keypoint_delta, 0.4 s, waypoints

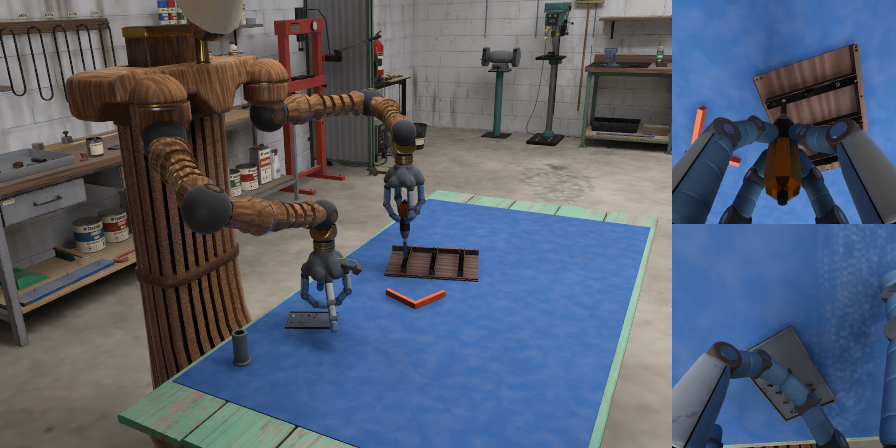R -52 813 1587, 0 100 0, -99 0 -17, 0, tips 0 -7 161, 129 0 170, 0 8 161, -129 0 170. L 208 669 1952, 2 100 -2, -25 2 97, 25, tips 0 21 179, 22 0 178, 0 -23 179, -21 0 178. Base. Camera 866, -1 33 94, 100 3 0

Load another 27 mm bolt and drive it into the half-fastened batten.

R502478500502499500501499502t500501499i500500500m500497497r500500499 L500499500504500486496500515t502474485i469501480m500538474r530500481 B500500500
